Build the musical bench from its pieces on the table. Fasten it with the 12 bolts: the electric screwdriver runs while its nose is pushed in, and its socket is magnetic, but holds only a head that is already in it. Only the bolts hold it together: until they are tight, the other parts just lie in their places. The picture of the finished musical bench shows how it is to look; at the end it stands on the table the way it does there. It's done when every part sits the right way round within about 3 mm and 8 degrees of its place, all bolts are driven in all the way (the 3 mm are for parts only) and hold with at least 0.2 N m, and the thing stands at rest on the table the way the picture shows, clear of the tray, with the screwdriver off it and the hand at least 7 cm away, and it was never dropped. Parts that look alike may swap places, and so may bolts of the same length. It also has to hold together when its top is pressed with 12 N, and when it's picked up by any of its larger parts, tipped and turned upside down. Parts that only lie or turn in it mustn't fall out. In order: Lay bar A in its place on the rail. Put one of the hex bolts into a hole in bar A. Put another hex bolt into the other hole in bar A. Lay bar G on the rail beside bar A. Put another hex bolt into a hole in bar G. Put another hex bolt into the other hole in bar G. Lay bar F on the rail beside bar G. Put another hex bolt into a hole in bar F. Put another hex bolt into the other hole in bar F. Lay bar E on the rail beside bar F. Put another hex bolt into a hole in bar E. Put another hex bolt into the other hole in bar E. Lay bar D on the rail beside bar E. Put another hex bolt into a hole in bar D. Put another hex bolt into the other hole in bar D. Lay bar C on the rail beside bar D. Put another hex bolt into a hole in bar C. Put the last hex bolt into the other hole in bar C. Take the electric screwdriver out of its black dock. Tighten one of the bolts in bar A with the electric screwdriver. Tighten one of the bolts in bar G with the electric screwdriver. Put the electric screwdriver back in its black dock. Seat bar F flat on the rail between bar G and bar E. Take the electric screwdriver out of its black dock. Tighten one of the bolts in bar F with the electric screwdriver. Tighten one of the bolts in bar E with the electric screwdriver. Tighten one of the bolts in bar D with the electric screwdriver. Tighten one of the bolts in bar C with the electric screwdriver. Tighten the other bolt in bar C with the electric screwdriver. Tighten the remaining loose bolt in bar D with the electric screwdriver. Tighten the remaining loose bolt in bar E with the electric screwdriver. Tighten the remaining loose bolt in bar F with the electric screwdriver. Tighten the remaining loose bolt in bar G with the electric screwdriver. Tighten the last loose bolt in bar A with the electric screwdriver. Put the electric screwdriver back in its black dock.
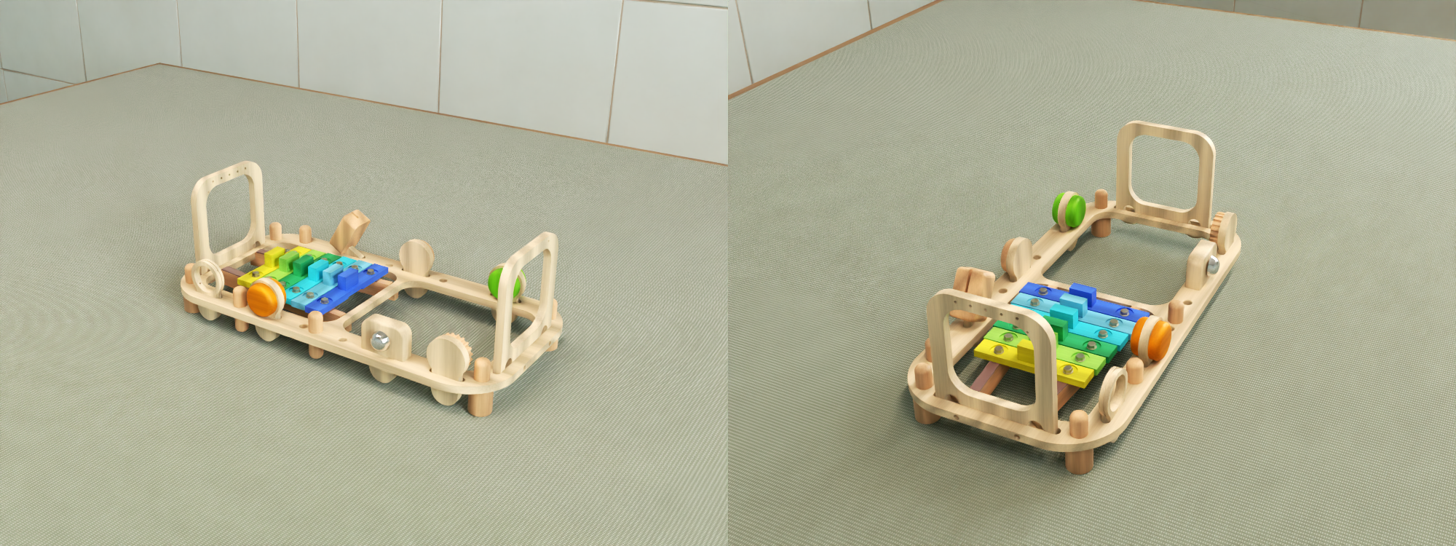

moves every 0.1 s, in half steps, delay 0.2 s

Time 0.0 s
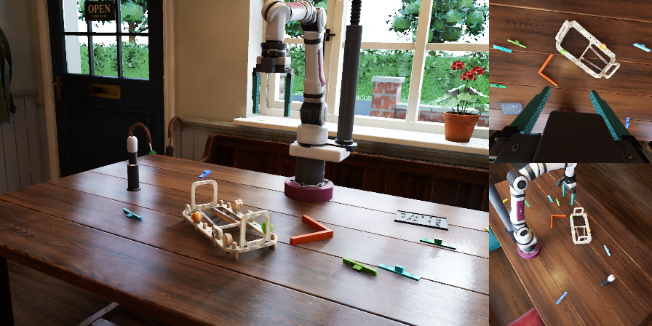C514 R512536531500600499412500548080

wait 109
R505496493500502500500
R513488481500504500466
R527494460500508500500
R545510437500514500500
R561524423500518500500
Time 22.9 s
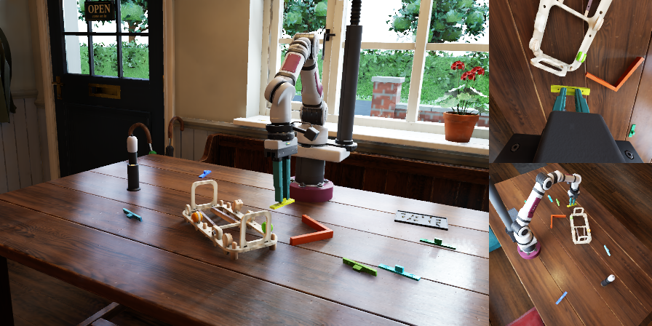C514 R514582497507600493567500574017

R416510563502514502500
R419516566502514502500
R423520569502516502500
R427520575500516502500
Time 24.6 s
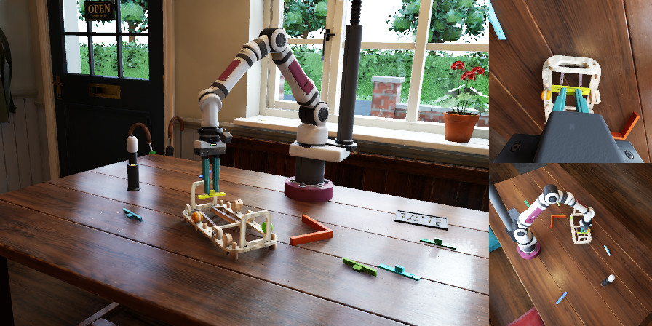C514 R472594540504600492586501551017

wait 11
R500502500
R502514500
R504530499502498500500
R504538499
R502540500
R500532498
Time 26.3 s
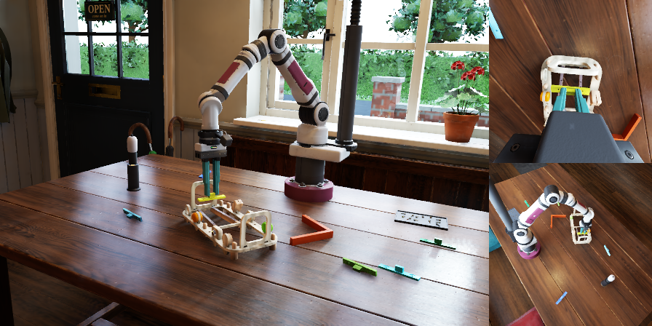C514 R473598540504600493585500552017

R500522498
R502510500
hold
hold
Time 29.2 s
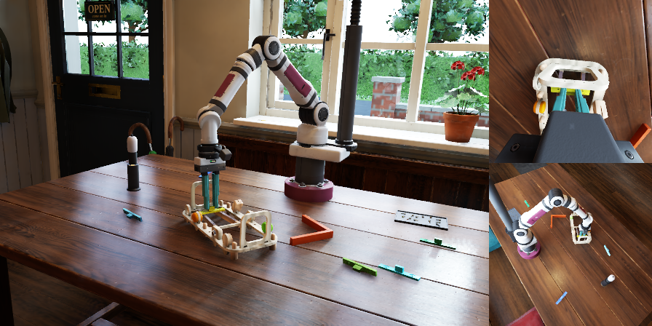C514 R472606540505599491585501552017

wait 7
R502500500500500500514
R502500500500500500506
R500500500
hold
hold
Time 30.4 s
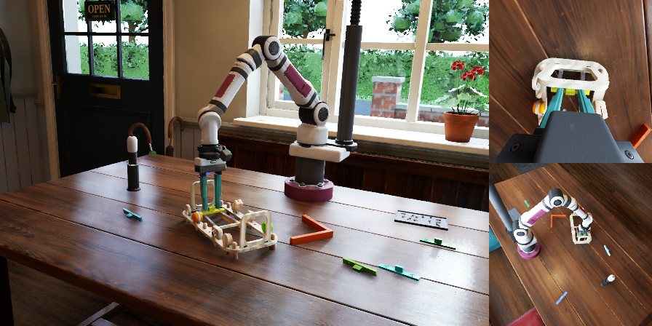C514 R473606540505600491585501552028

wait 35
R500488500
R500466500
R509452492500494500489
R525452473500482502500
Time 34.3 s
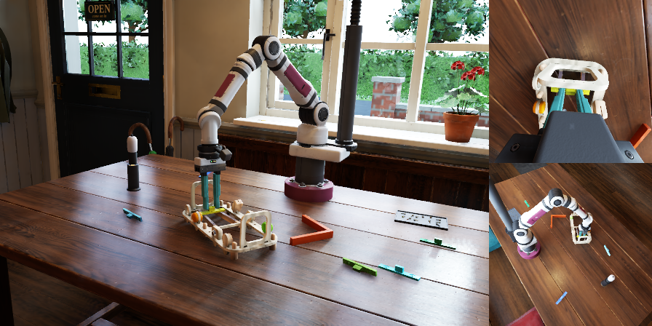C514 R473604540505599491585500552023

R539460456500470502500
R548474450500464502500
R552486452500462500500
R556492453500460500500
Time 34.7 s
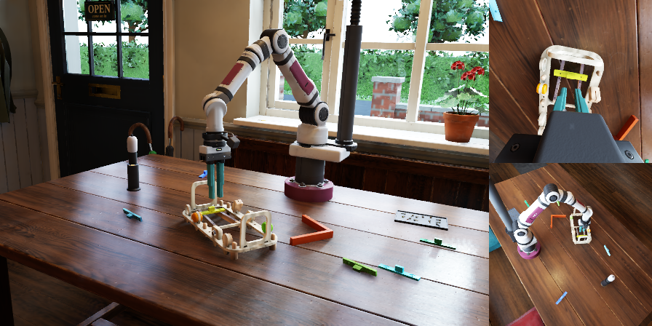C514 R477596535504600492579502562012

R557498455498460500500
R557500457498462500500
R559502458498462500500
R562504460500462500500
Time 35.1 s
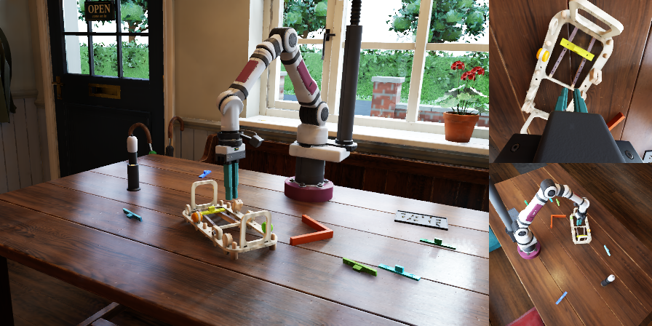C514 R489594525505600494558502582012

R562506464500462500500
R565506465498462500500
R565506467498462500500
R565504469498462500500
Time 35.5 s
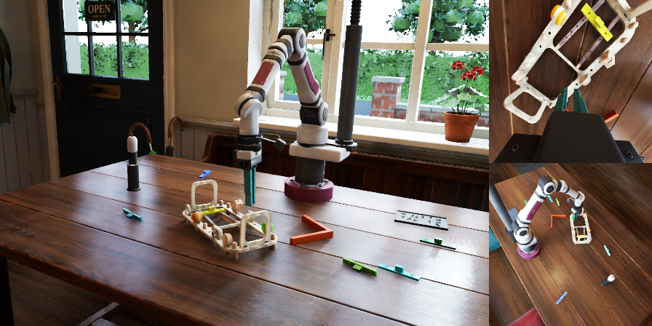C514 R503594516505600496530503596012

R568504471498460500500
R568504473500460498500
R569502475500462498500
R569500479498462500500
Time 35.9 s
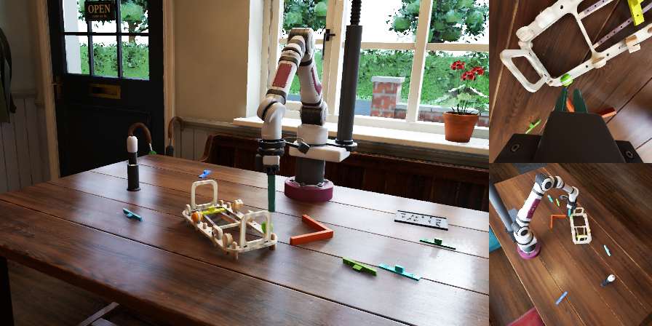C514 R518595510505600496501504600012

R572502482498462500500
R572504484500462500500
R571504489500462500500
R570506491500462500500
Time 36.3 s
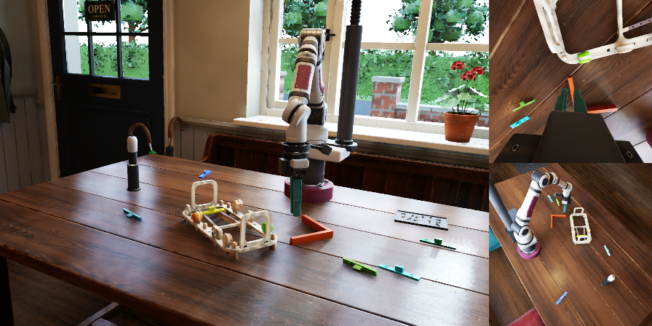C514 R531596506505600497476504597012

R572506491498462498500
R572504495498462498500
R575502498500462500500
R573500500500462500500
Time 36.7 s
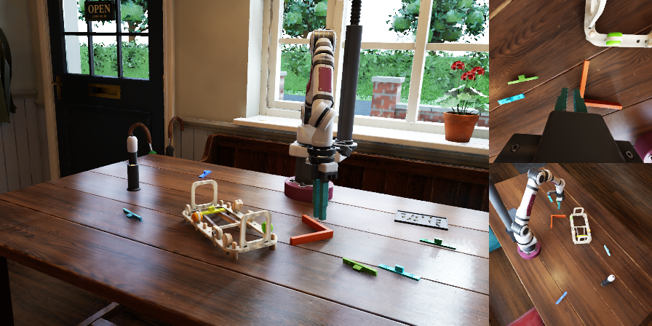C514 R546597504504600498450504587012

R574502504500460500500
R574502506500462498500
R575502508500462498500
R573502511500462500500
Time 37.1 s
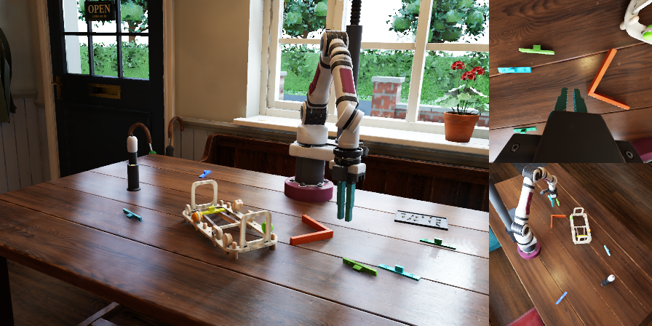C514 R562597504504600499428503569012

R572502513500462500500
R570504515500462498500
R568504518498462498500
R569502522498462500500
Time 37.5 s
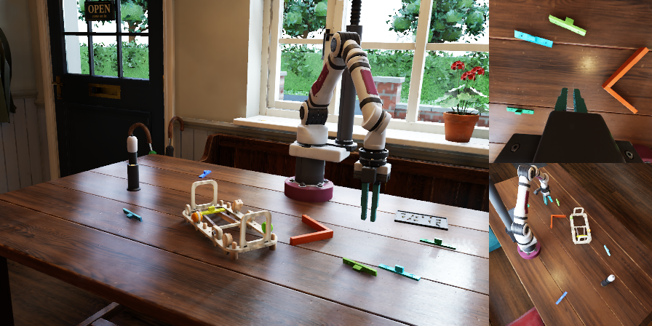C514 R579598507503600500410503543012

R568502526500462500500
R566504526500462500500
R566504528500462498500
R567504530500462498500
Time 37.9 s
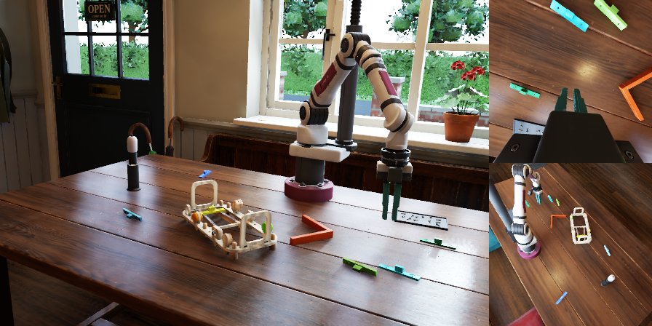C514 R594598512502600500401502516012

R565504535500462500500
R562504537500462500500
R560504540500462500500
R559504542500462500500
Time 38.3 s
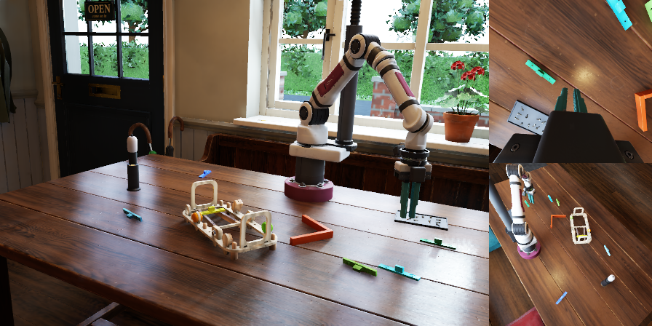C514 R606599517502600500400502491012

R559504544502462500500
R559502546502460500500
R558502546500460498500
R556502549500462498500
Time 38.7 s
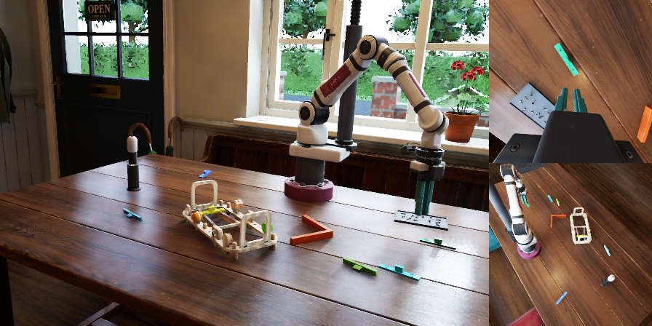C514 R621600528501600500408501460012

R552502551500462500500
R551504554500462500500
R546504552500464500500
R544502553502464500500
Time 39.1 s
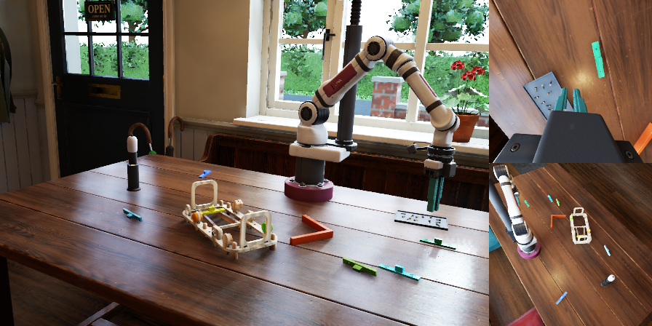C514 R631600537500600499421500438012

R539508546502468500500
R526518532502478498500
R514520518500488498500
hold
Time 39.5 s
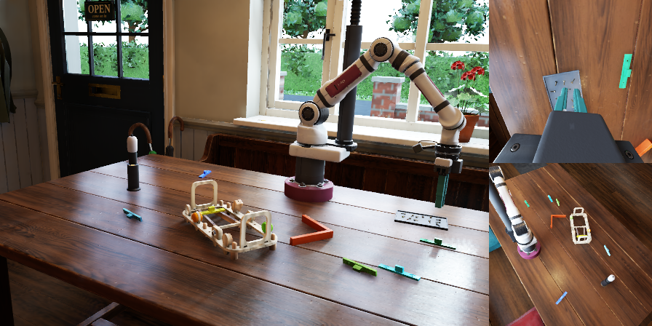C514 R640601548500600499440499420012

hold
R500500500
hold
hold
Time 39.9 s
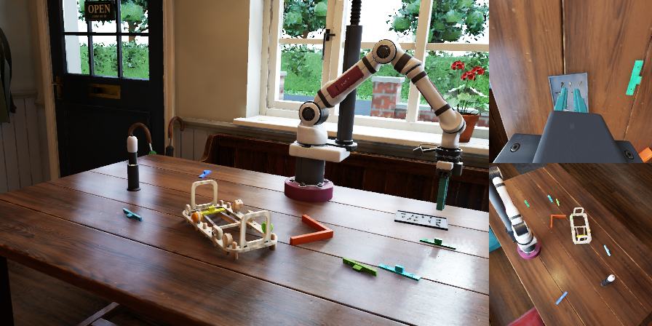C514 R642604550501600499444500417012

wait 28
R500500500502500502500
R496500501507502507500
R489500504513504514500
R483502509516504521500
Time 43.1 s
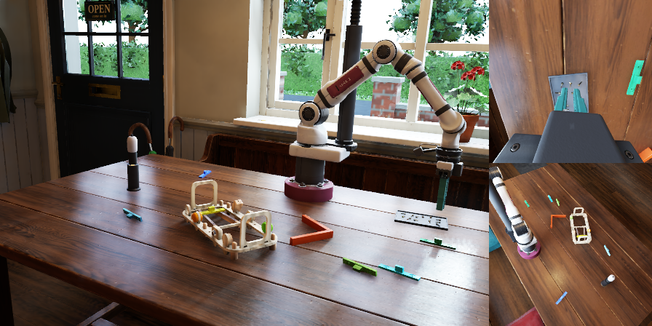C514 R642604550499600501444500417012

R480500512519504525500
R480500514522506528500
R481500516524506530500
R481502516524506530500
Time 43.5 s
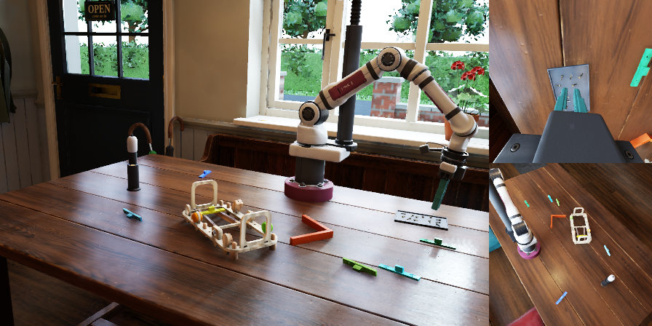C514 R638604553482597515441501420012

R479502516524506528500
R479500516524506528500
R479500516524506530500
R479502516524506530500
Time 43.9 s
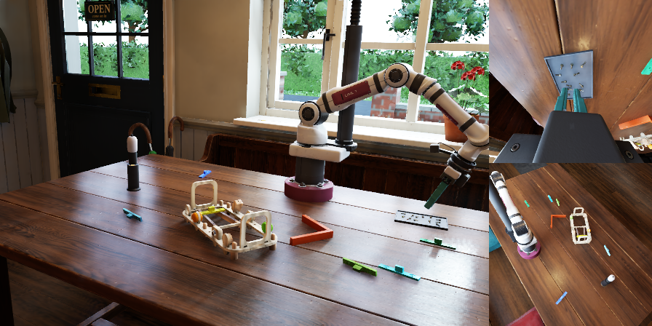C514 R634604556465589530437502422012

R479502516524506530500
R479500516524506528500
R480502514521504525500
R486514511516504519500
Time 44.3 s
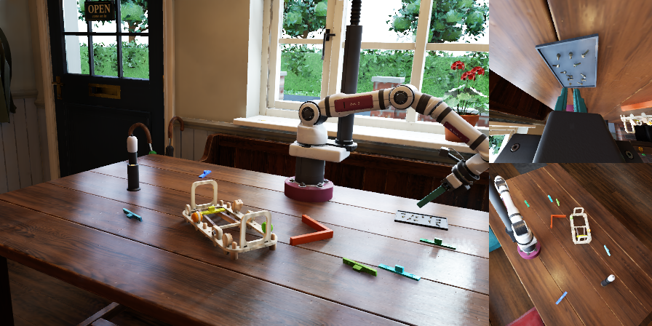C514 R629604559448570548433501425012

R491528508511504514500
R494532503
R498528500
R500514500
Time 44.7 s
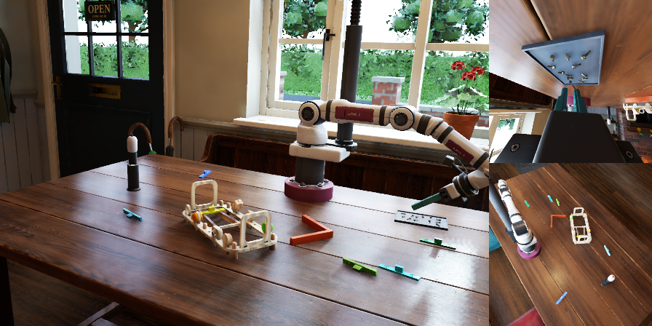C514 R627608561442560554432500427012

hold
R502500500
hold
hold
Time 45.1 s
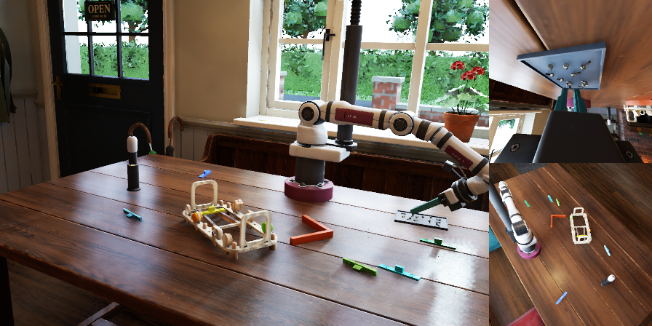C514 R627610561442560555432500427012

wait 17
R498500500
R493500505505500503500
R486502513508500509500
R479504520510502512500
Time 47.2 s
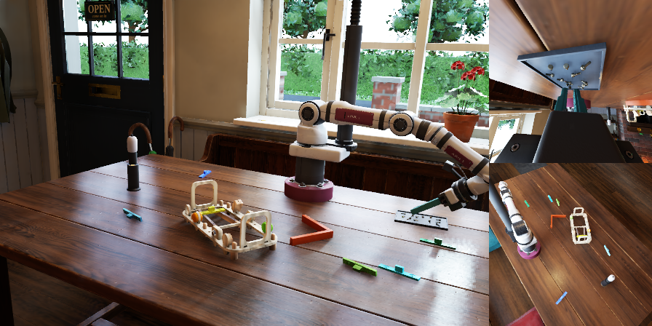C514 R627611561442560555432500427012

R476502525512502512500
R481506520510502510500
R490510512507502507500
R495512505
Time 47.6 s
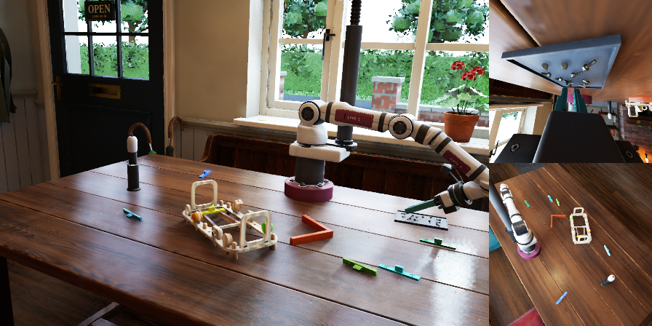C514 R622611565438551559431501427012

R496510503
R500506500
R500502500500500500488
hold
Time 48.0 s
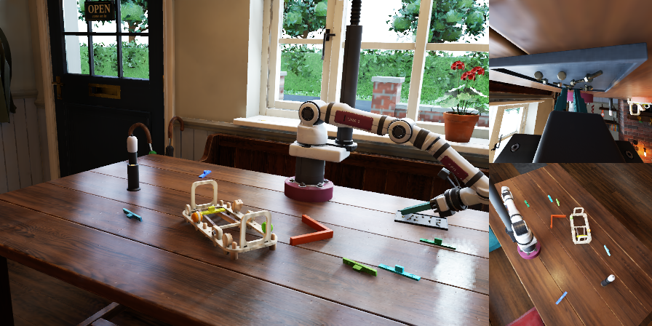C514 R621613566437548561431501428012

hold
hold
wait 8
R500494500
R500482500
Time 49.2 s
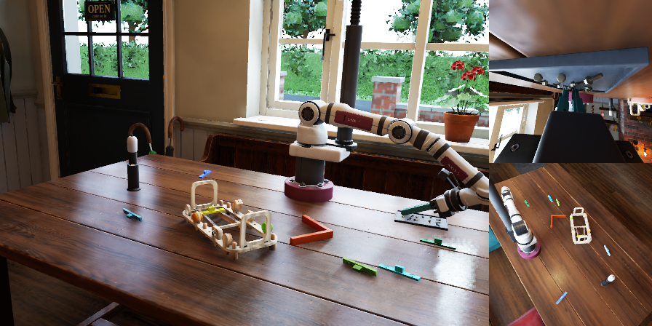C514 R621613566437548561431501428006

R500478500
hold
hold
hold
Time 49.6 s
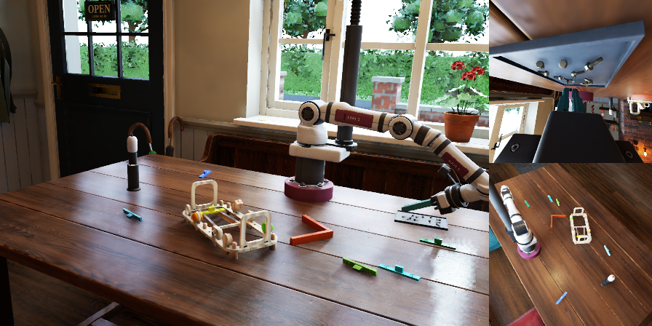C514 R621610566437548561431501428006

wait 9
R497492496498500500500
R492476489496502501500
R478468472491506506500
R457476447483514509500
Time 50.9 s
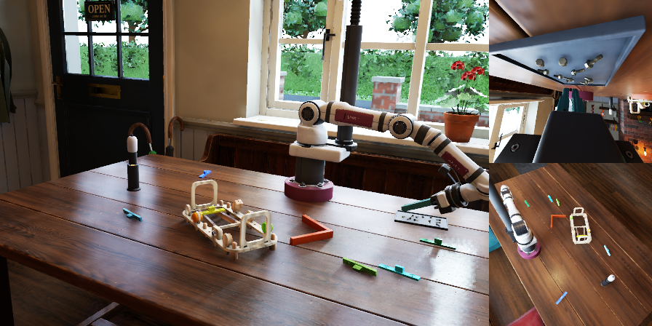C514 R621610566437549561431500428006

R438484432478518514500
R429486428474520515500
R424486429472522515500
R420488432472522515500
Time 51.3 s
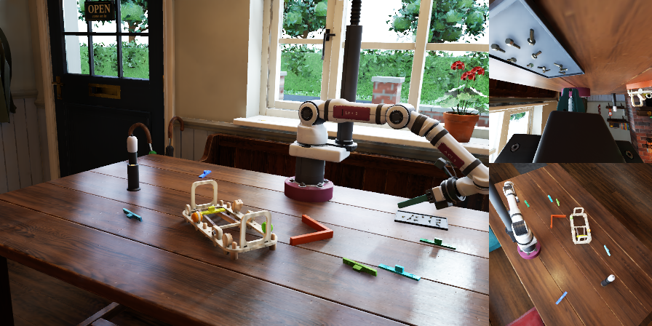C514 R613605556440552561424489436006

R419490436472522515500
R418492440472522515500
R417492446474524515500
R415490451474524515500
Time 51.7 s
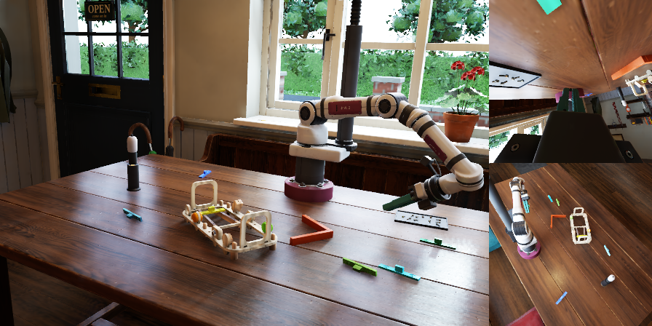C514 R597602541445558561417470454006

R416490455474524515500
R417490459474524513500
R416490465474524513500
R415490471474526513500
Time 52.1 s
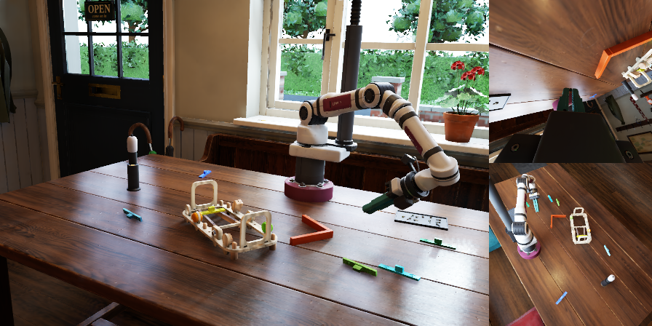C514 R579600531450564559414455477006

R418492477476526515500
R421494478476526515500
R421494482476528513500
R422492486476528513500
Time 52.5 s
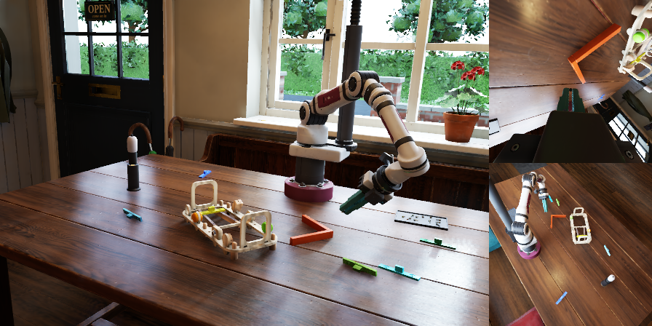C514 R560598524456571556417444506006

R425492490478528512500
R428492493478528512500
R428494497478528512500
R429494501478528512500
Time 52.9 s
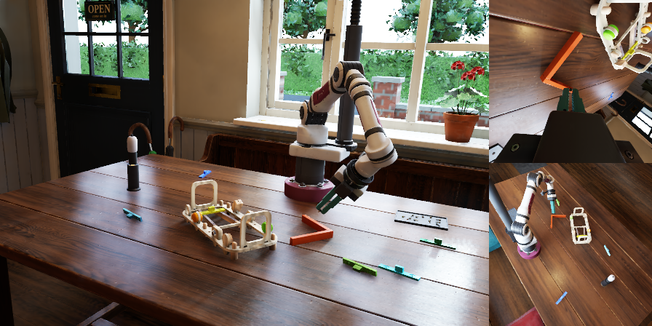C514 R544597521462576552426441532006

R430494505478528512500
R430494507478530512500
R432494509478530510500
R437494510478530510500
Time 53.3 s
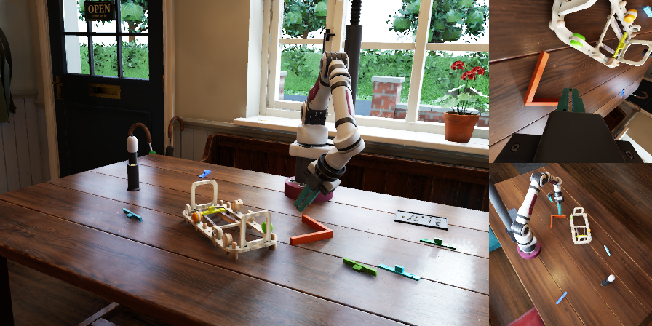C514 R529596522466582547440443556006

R441492511480530512500
R441492513482530512500
R442494515479530510500
R443494519479530510500
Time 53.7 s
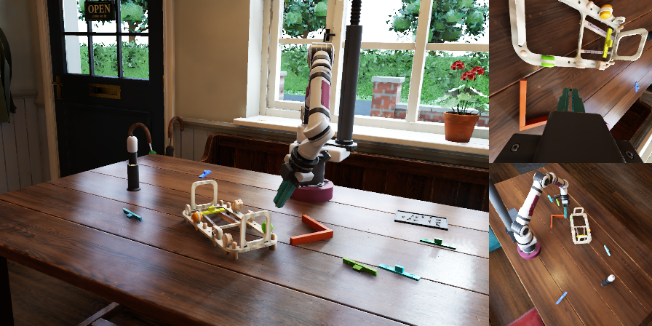C514 R516594524470586541459450576006

R443494521479530510500
R445494523481532510500
R448494524481532510500
R450494524481532510500
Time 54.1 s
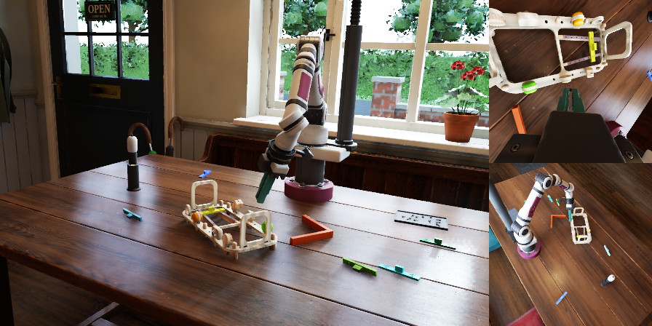C514 R503593528473590534481461590006

R454496525481530510500
R454498527481530510500
R457498529481532510500
R458500528481532510500
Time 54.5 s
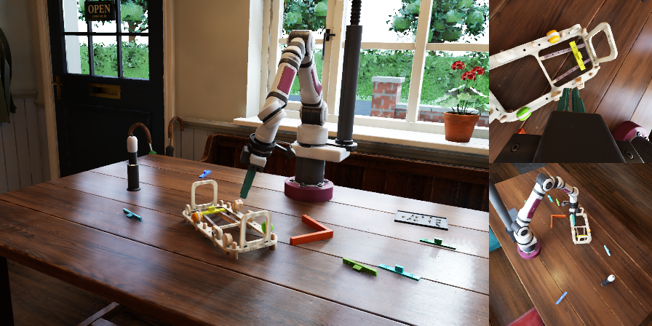C514 R493592533474593527506473596006

R461506530481532510500
R461514532481532508500
R466526527483526507500
R479546516489518506500
